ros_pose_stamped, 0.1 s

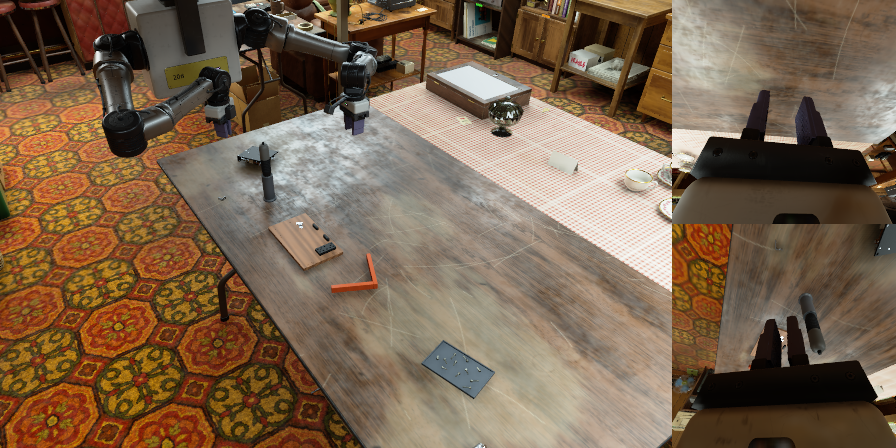R 274 3 274, 1 0 -100, -66 75 0, 11. L 480 367 283, 0 0 -100, -100 -1 0, 35. Base. Camera 1794 -397 1083, -70 37 -62, 48 88 -2
right_pose: {position: {x: 0.2740, y: 0.0032, z: 0.2736}, orientation: {x: -0.351, y: 0.936, z: -0.001, w: 0.003}}
right_gripper: {position: 0.0112}
left_pose: {position: {x: 0.4803, y: 0.3669, z: 0.2830}, orientation: {x: 0.712, y: -0.702, z: 0.002, w: 0.000}}
left_gripper: {position: 0.0347}
base: {forward: 0.0000, left: 0.0000, turn_left: 0.000}

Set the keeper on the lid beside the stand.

right_pose: {position: {x: 0.2738, y: 0.0030, z: 0.2736}, orientation: {x: -0.351, y: 0.937, z: -0.001, w: 0.003}}
left_pose: {position: {x: 0.4802, y: 0.3665, z: 0.2828}, orientation: {x: 0.712, y: -0.703, z: 0.002, w: 0.000}}
base: {forward: -0.0212, left: -0.0018, turn_left: -0.092}
